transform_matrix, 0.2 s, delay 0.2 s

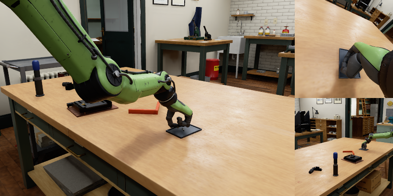R 564 -410 6, 10 13 -99, 59 -80 -5, 0, tips 18 41 106, 19 54 108, 7 44 70, -10 41 63. Base. Camera -289 -584 389, 91 31 -29, 32 -95 -1
matrix: 0.799 0.594 0.096 0.564 0.581 -0.803 0.132 -0.410 0.156 -0.049 -0.987 0.006; gripper: 0.000; thumb: 0.018 0.041 0.106; index: 0.019 0.054 0.108; middle: 0.007 0.044 0.070; ring: -0.010 0.041 0.063
base: 0.000 0.000 0.000

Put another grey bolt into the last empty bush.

matrix: 0.813 0.574 0.099 0.566 0.561 -0.817 0.130 -0.411 0.156 -0.050 -0.987 0.026; index: 0.019 0.052 0.106; middle: 0.007 0.044 0.071
